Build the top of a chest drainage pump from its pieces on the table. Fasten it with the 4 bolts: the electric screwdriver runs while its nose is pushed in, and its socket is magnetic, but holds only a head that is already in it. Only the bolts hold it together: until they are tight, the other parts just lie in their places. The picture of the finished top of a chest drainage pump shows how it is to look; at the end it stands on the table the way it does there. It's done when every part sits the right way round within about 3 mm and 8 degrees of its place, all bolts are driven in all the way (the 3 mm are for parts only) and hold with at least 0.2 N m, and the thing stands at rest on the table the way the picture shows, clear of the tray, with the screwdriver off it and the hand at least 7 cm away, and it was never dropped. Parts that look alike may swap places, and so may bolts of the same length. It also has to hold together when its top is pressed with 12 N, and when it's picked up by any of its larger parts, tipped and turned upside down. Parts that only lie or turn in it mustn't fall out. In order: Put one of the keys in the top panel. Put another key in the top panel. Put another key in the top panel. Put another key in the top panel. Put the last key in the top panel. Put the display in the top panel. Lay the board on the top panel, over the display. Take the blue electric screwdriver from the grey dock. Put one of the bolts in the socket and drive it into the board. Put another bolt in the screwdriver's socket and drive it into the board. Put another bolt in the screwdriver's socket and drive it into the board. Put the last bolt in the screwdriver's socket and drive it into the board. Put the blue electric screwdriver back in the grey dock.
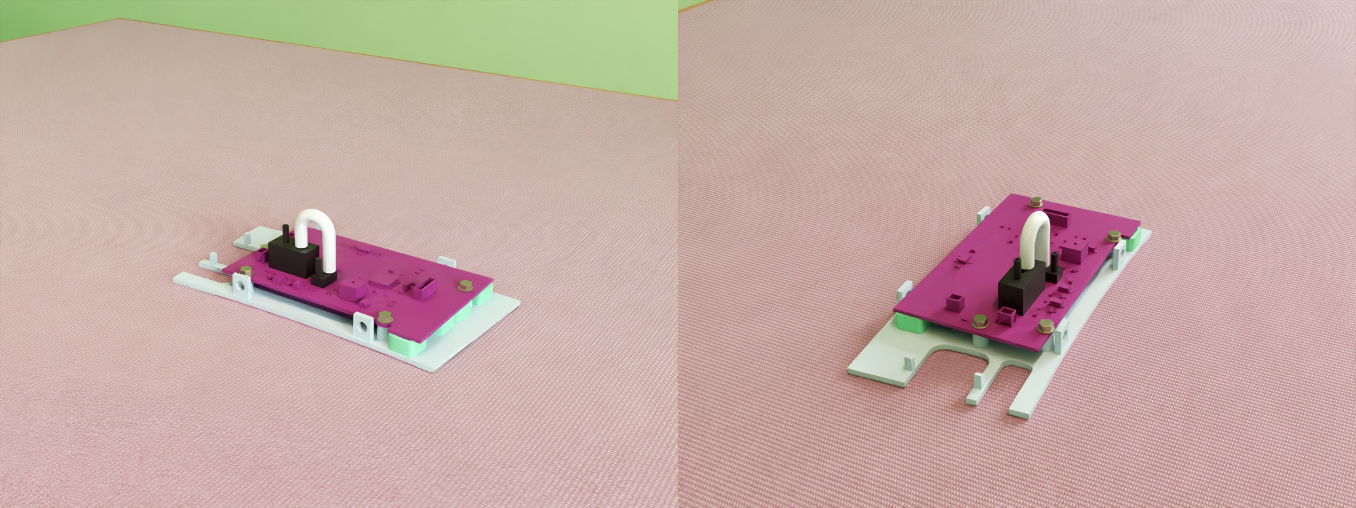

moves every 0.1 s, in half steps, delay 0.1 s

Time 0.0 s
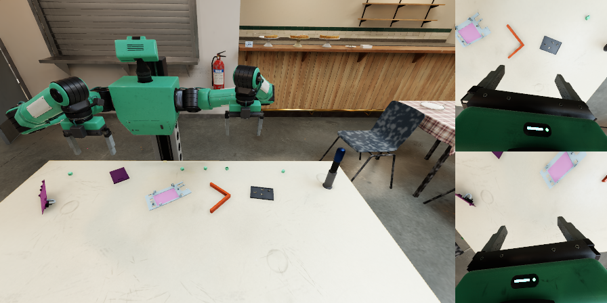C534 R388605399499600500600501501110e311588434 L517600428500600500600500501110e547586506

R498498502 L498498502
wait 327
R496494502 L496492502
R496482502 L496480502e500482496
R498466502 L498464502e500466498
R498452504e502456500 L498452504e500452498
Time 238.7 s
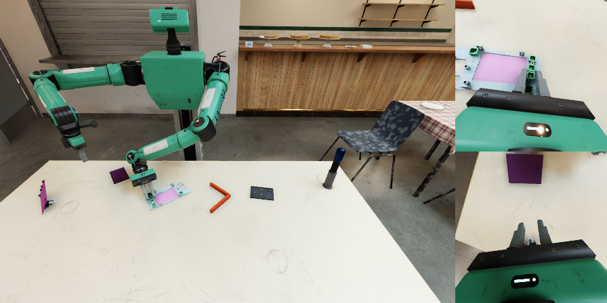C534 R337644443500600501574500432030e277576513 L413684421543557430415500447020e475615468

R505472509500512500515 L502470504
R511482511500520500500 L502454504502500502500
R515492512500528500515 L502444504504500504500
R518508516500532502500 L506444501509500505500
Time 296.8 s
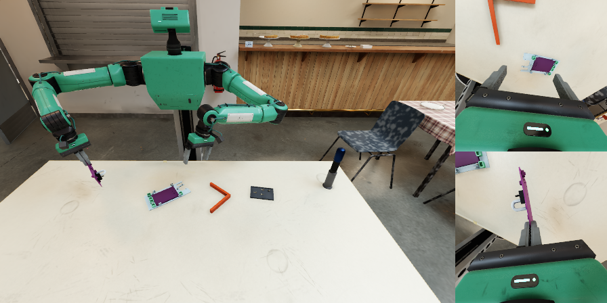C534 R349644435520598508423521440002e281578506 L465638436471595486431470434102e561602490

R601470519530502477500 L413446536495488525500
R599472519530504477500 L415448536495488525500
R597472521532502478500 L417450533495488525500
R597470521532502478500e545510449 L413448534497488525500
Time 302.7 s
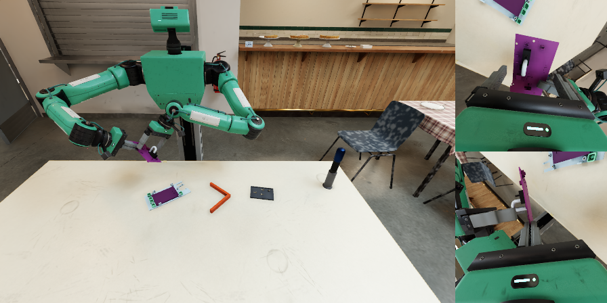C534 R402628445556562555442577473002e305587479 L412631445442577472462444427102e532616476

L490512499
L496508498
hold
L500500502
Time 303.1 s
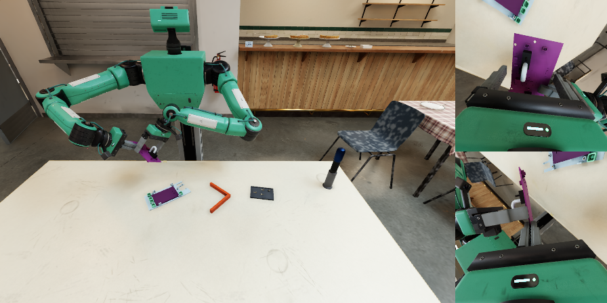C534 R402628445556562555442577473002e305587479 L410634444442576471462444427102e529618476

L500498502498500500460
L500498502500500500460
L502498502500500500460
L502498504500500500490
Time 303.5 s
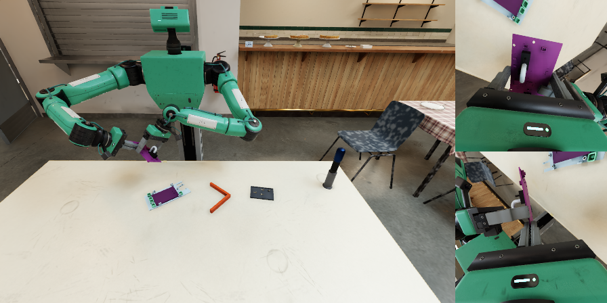C534 R402628445556562555442577473002e305587479 L409635444442576471462443427085e529618476

L502498504500500500490
L502498504500500500490
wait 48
R500496500498500500520
hold
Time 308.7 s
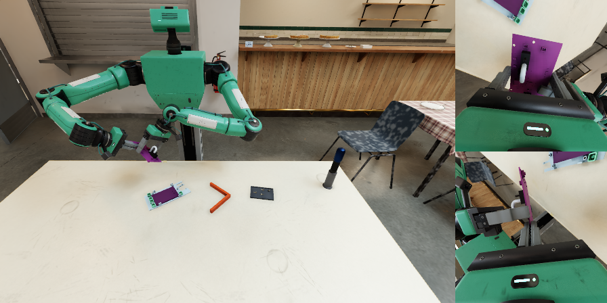C534 R402628445556562555442577473003e305587479 L410635444442576471462443427084e529618476

R500498502
L500498502
hold
R498496500
R496492496
R489484491
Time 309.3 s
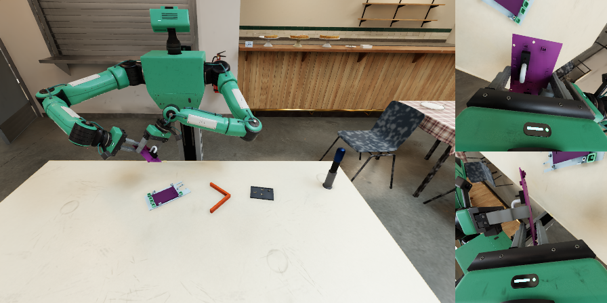C534 R402628444556562555442577472022e305587479 L410635444442576471462443427084e529618476

R484476484
R473464475 L502498502
R466456468e503474494 L504500500502498500500
R460452464498500502500 L506506497506494497500e499496494
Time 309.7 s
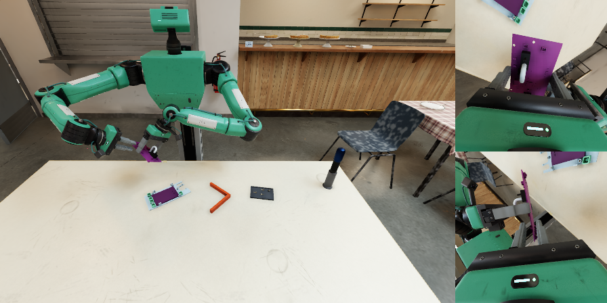C534 R398624441556562555442577472022e304585479 L410635444442576471462443427084e529618476

R456456467495500507500 L508512495510490497500
R457466475489500511500 L511518493514486496500
R458480483484500516500 L515526492519480494500
R460496486480500520500 L519528490523476491500
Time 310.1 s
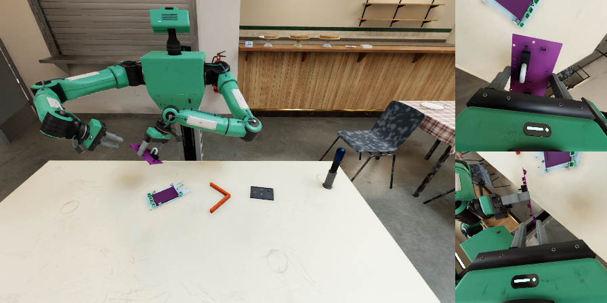C534 R389615433553566552439573469022e303578479 L411637443446579472466449421084e529618475

R456508487477500525500 L519530488523474491500
R454514485475500527500 L519532486523472491500
R454514485475500527500 L519532488523472491500
R454512483475500525500 L519534490521472490500
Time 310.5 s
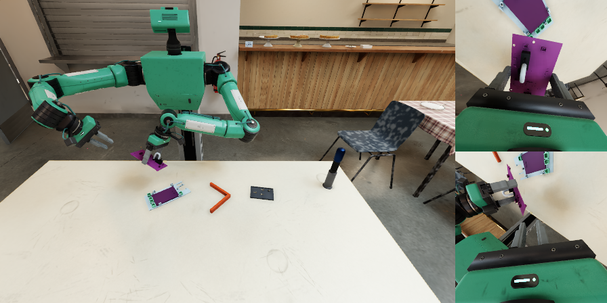C534 R380616430541582541428557459022e300573482 L415644440456587477480465408084e526620475

R452512483475500525500 L517538490519472490500
R452510485475500525500 L515538490519472490500
R454508487475500525500 L517536490519470488500
R452508487475500527500 L519534490519470488500
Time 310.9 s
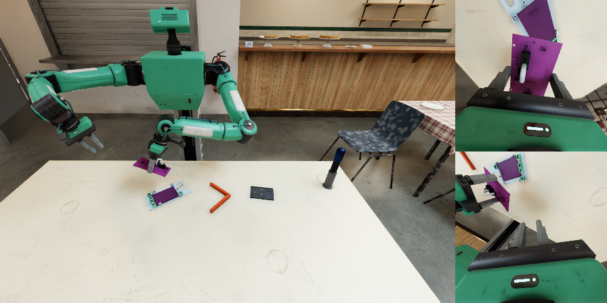C534 R369619426526593525420535451022e297570485 L418652437466592483497480402084e523621475

R454510487475500525500 L519534490517470488500
R458508487476500523500e491484511 L519534490515470488500
R464506488480500520500 L519534490515468486500
R475504491486500516500 L519534492515468486500
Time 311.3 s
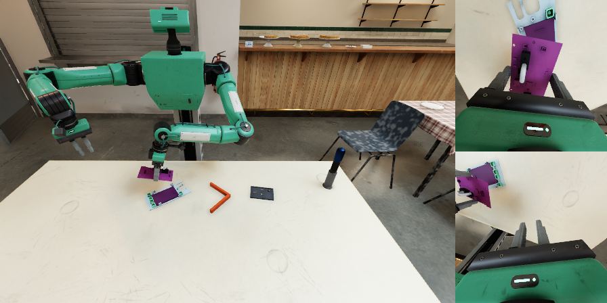C534 R360621423509599508416511447022e293567489 L421660435478597488518492402084e519623474

R483502494491500509500 L519534490513468487500
R492500497494500505500 L519532488510470485500
L517530488510470485500
L515532488509472487500
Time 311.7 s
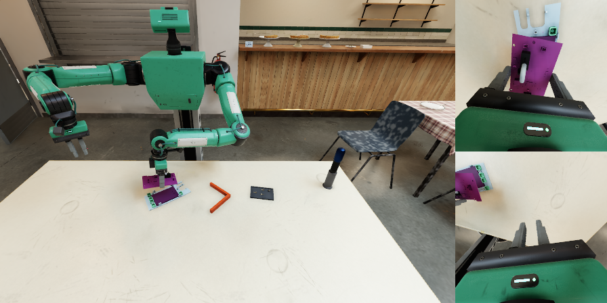C534 R355622421501600500415501447022e292565491 L425667432490599494539499408084e515625474

L513536490507474489500
L511536495505482491500
L510534499503488494500
L506528501
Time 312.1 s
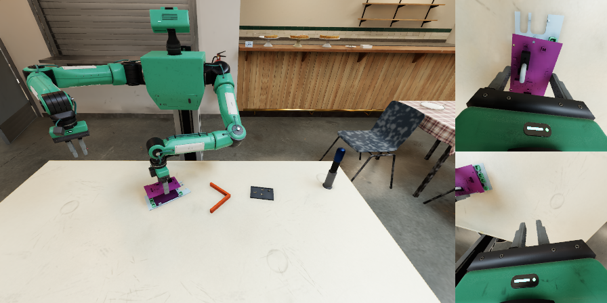C534 R355622421501600500415500447022e292565491 L427675430499600499555500417084e510626474

L502520502
L502508502500500500500
L502500502
hold
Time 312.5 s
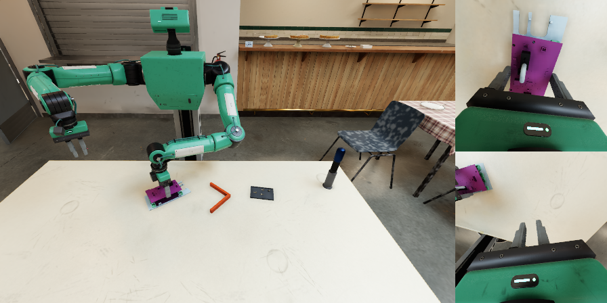C534 R355622421501600500415500447022e292565491 L428680430501600500557499418084e509628475

hold
hold
L500498502
hold
hold
L502498502
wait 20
L504502500
L506506497
L504512498498500500500
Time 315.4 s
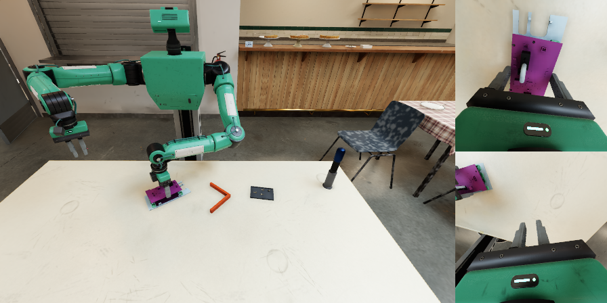C534 R355622421501600500415500447022e292565491 L428680429501600500557499418084e509628475

L502516498
L502516500
L502512502
L502508504
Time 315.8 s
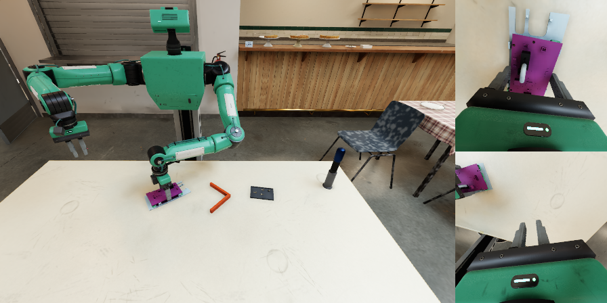C534 R355622421501600500415500447022e292565491 L428684429501600499557499418084e509629475

L502506504
hold
L502502502
hold
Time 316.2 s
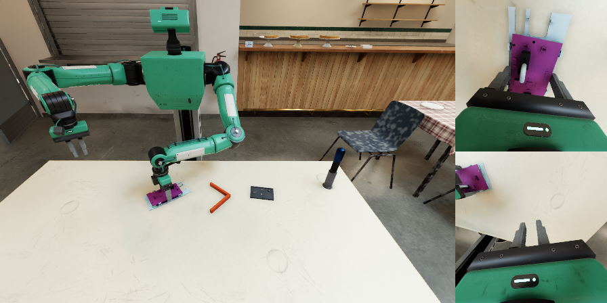C534 R355622421501600500415500447022e292565491 L428685429500600499557499418084e509630476

hold
hold
hold
hold
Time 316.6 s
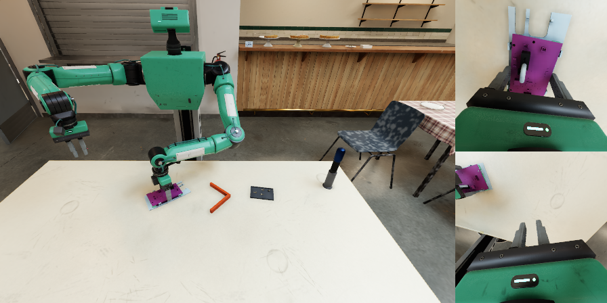C534 R355622421501600500415500447022e292565491 L428685429500600499557499418084e509630476

hold
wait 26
L502500502
L502498502
L504496502
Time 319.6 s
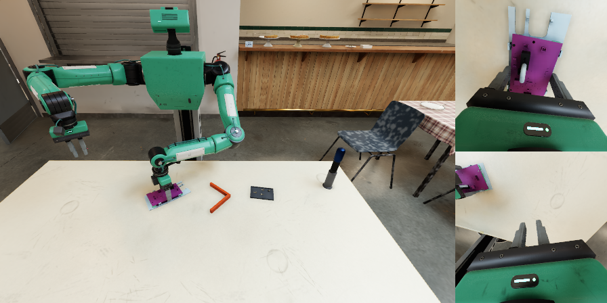C534 R355622421501600500415500447022e292565491 L428685429500600499557499418084e509630476

L504494500
hold
L500496502
hold
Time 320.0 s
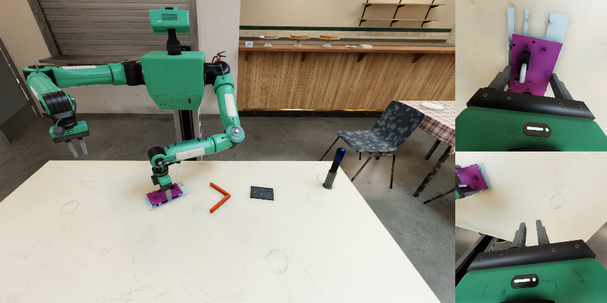C534 R355622421501600500415500447022e292565491 L429684429501600499557499418084e509630476

L500500504
L500502502
L500502502
hold
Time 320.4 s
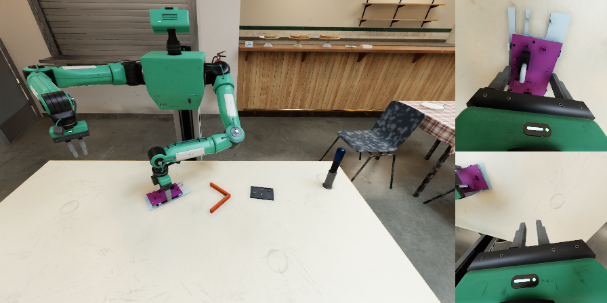C534 R355622421501600500415500447022e292565491 L428685429501600499557499418084e509630476

hold
R502498502
hold
hold
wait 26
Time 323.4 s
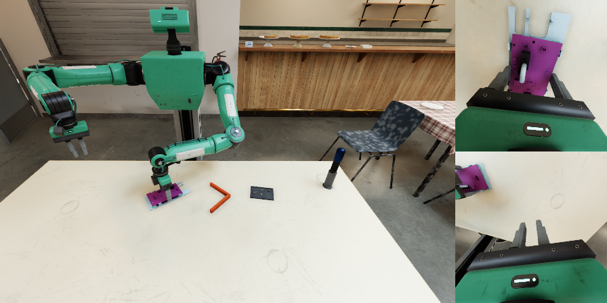C534 R355622421501600500415500447022e292565491 L428685429500600499557499418084e509630476

hold
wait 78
L502500502500500500514
L502500502500500500510
hold
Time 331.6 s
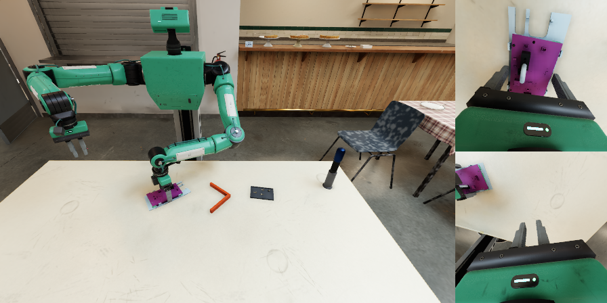C534 R355622421501600500415500447022e292565491 L428685429500600499557499418098e509630476

L500496502
L500492502
L500482500
L502472500
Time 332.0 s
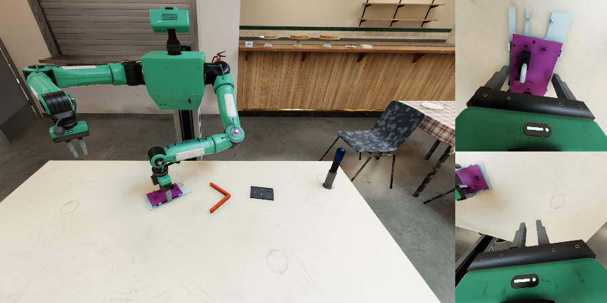C534 R355622421501600500415500447022e292565491 L428684429501600499557499418094e509630476

L504456502e505478487
L506440503500500500494
L515430506500502500500
L529430511500504500483
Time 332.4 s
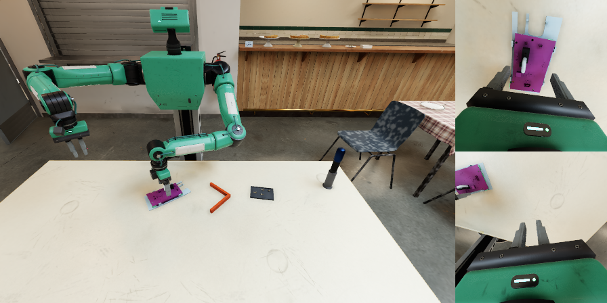C534 R355622421501600500415500447022e292565491 L429674429501600499557499418088e511626474

L552434516500506500500
L573440520500506500484
L589454520502508500500
L599462519502508500483
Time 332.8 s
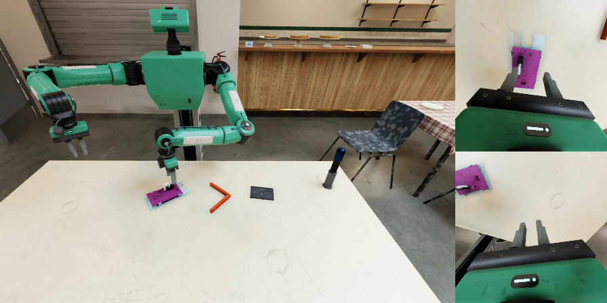C534 R355622421501600500415500447022e292565491 L440661432500600499554499416055e521622474

L601466519502508500500
L599464521500508500483
L595462524500508500500
L593462526502508500500
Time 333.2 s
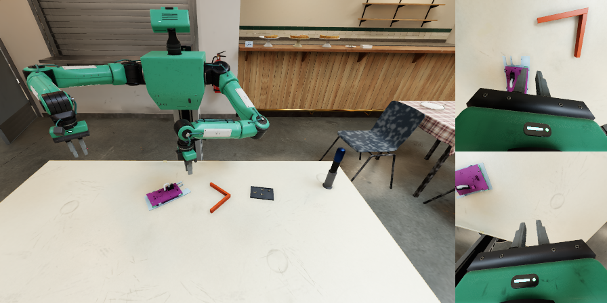C534 R355622421501600500415500447022e292565491 L461654436500600499548499412020e538618480

L593462526502510500500
L593464524500510500500e573464542
L595464522500508498500
L595466518502508500500
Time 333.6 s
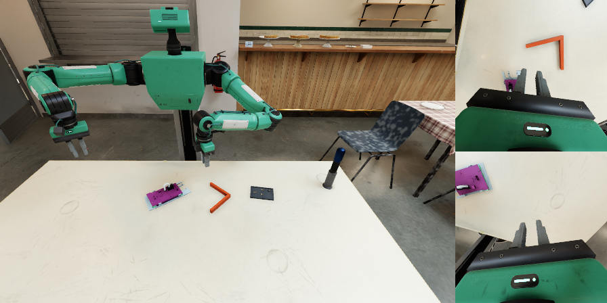C534 R355622421501600500415500447022e292566491 L480646440500600499542499409020e555612489

L595468520502508500500
L595468526500508500500
L595466526500508500500
L593466522500510500500
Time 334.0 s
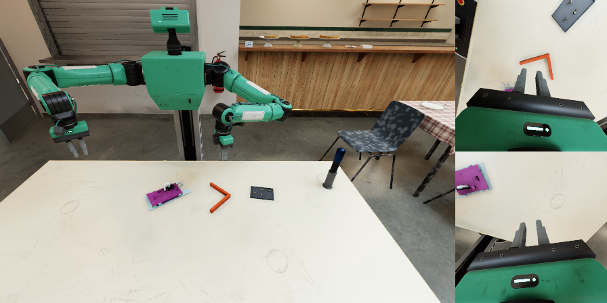C534 R355622421501600500415500447022e292566491 L500640445500600499537499407020e569605501

L593466520500510498500
L591466522502508498500
L593466524502508500500
L595466524500508500500
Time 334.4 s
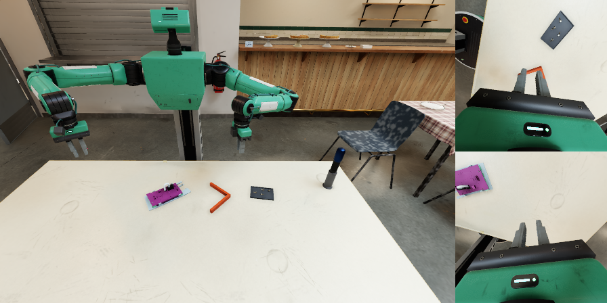C534 R356622421501600500415500447022e292566491 L519633449500600500531500405020e580597515

L597466523500508500500
L595466524500508500500
L593466524500508500500
L593468524500508498500
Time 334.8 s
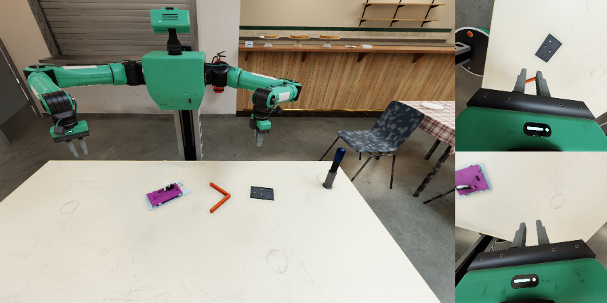C534 R356622421501600500415500447022e292566491 L540626453500600500525500403020e587589530

L587470520500508498500
L574472518500508500500
L558476514500506500500
L539484510
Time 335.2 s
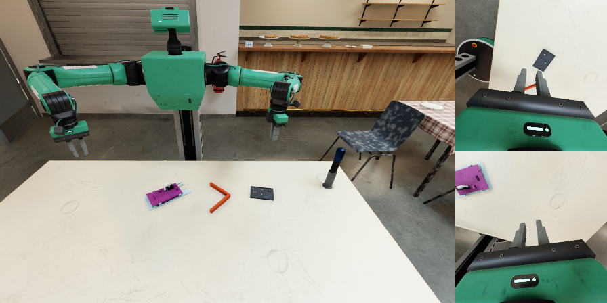C534 R356622421500600500415500447022e292566490 L557620457499600500519500402020e591582542

L519492506
L504496504
hold
hold
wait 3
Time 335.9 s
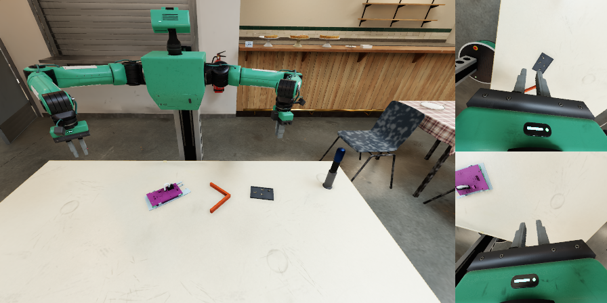C534 R356622421500600500415500447022e293566490 L561619458500600500519500402020e591580545

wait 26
B500501500
B500505500
B500512500
B500521500
B500529500
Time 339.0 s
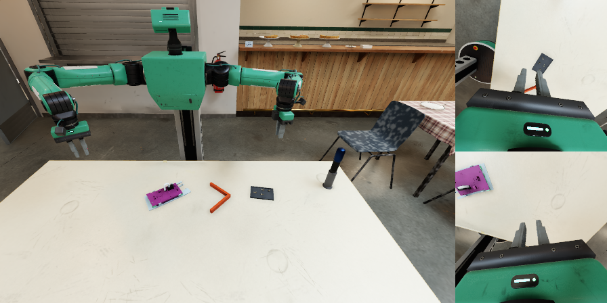C534 R357622421501600500415501447022e295566490 L562619458500600500519500402020e593580544

B500535500
B500542500
B500548500
B500554500
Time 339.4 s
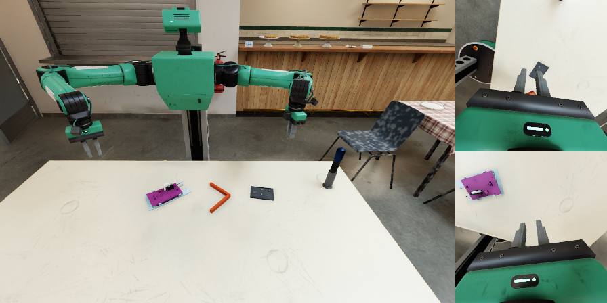C534 R372622421501600500415500447022e309566491 L576619458500600500519500402020e607580545

B500559500
B500564500
B500568500
B500571500
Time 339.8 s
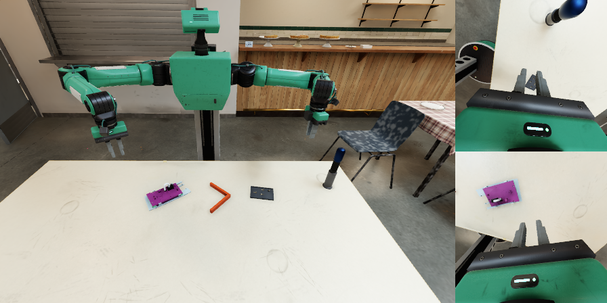C534 R395622422501600500415500447022e333566491 L600619458500600500519500402020e631580545

B500573500
B500575500
B500576500
B500575501
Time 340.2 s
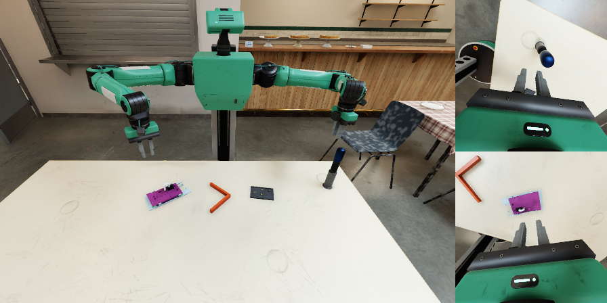C534 R426622422501600500415500447022e363566491 L631619458500600500519500402020e662580545

B500576501
B500573500
B500571500
B500567500
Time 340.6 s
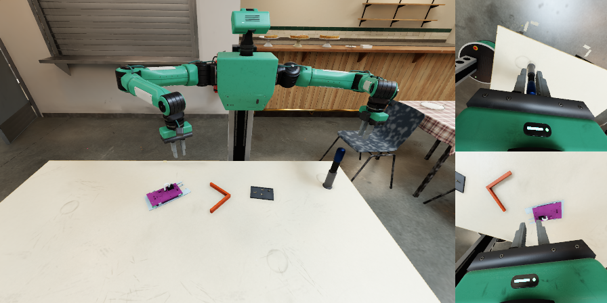C534 R457622422500600500416500446022e394566491 L662619459500600500519500402020e693580546

B500565500
B500558500
B500554500
B500547500
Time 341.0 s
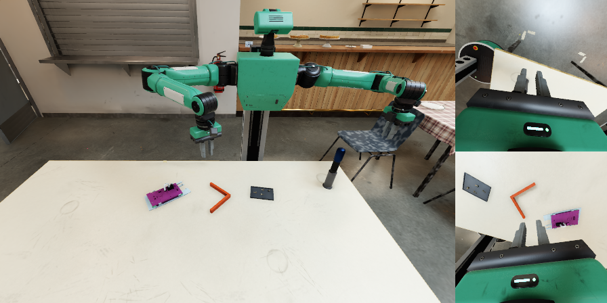C534 R481622422500600500416500446022e421566492 L686619459500600500519500402020e719580546

B500541500
B500535500
B500528500
B500520500
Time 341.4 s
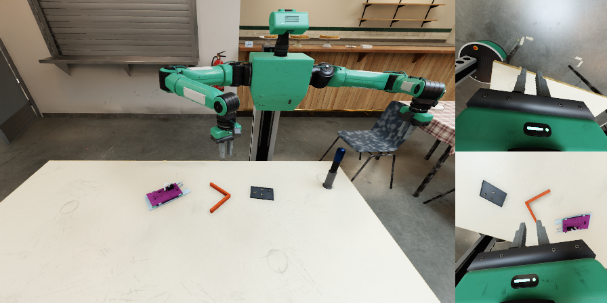C534 R502622422500600500416500446022e438566492 L707619459500600500519500402020e737580546

B500512500
hold
hold
hold
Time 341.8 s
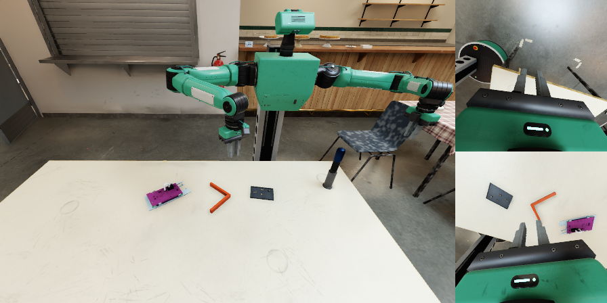C534 R508622423500600500416500446022e444566492 L713619459500600500519500402020e743580546

hold
hold
hold
hold
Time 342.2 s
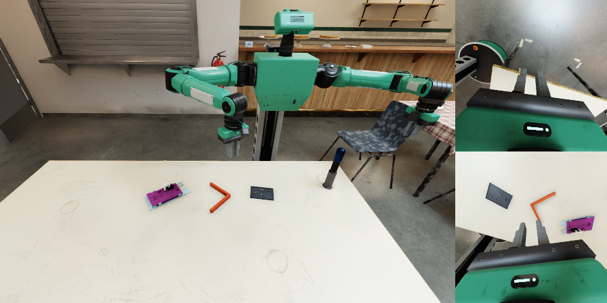C534 R508622423500600500416500446022e444566492 L712619459500600500519500402020e743580546

hold
hold
hold
hold
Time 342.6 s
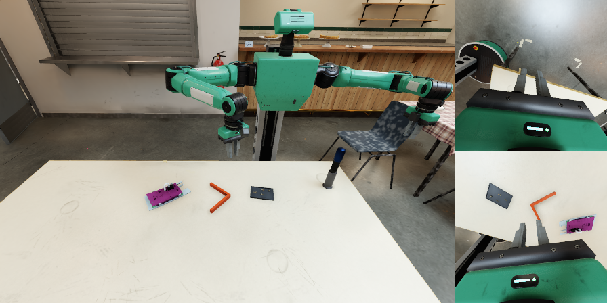C534 R508622423500600500416500446022e444566492 L712619459500600500519500402020e743580546

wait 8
R498496502
R500486504
R505474506500500500504
R519468508
R537468510500498500506
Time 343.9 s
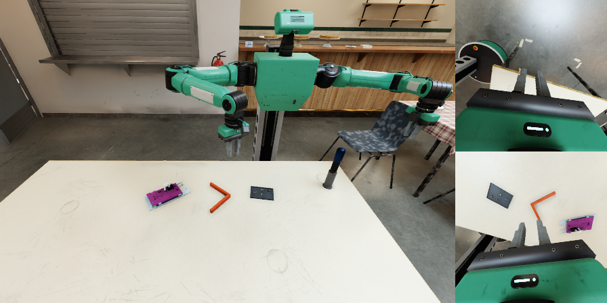C534 R508620423500600500416500446026e444565492 L712619459500600500519500402020e743580546

R560474515
R579484521500498500508
R589496524500498500500
R593504522500496500508e550492458
